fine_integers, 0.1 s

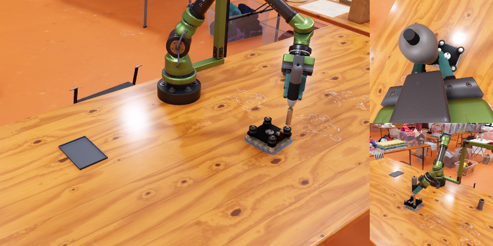R 453 113 169, 40 -50 -77, -79 -62 0, 33. Camera 1199 -852 815, -68 50 -54, 59 81 1
45335,11293,16931,24313,-11783,8822,3346

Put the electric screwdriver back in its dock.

45423,11341,17728,24281,-11779,8868,0
